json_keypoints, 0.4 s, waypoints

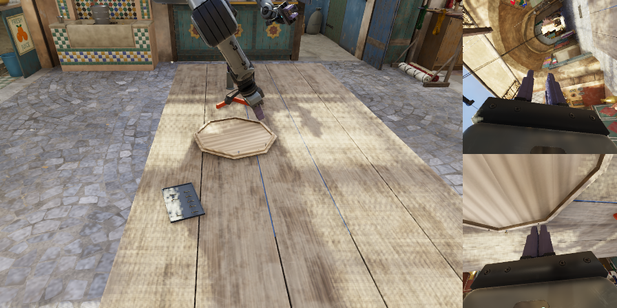R 332 -153 59, 37 25 -90, -49 87 5, 6. L 426 166 410, 20 -96 21, 61 -4 -79, 27. Base. Camera 389 -1292 595, -13 83 -54, 99 16 1
{"right": {"points": [288.6, -183.0, 166.1, 338.8, -163.8, 58.0, 326.1, -141.2, 59.2]}, "left": {"points": [402.1, 280.9, 385.5, 440.0, 164.9, 392.1, 411.5, 167.0, 428.8]}, "base": [0.0, 0.0, 0.000]}

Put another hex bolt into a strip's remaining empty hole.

{"right": {"points": [288.3, -184.0, 163.8, 337.4, -162.2, 56.0, 327.6, -144.8, 56.9]}, "left": {"points": [402.1, 280.8, 385.5, 440.1, 164.8, 392.2, 411.5, 166.9, 428.9]}, "base": [0.1, -0.1, 0.000]}
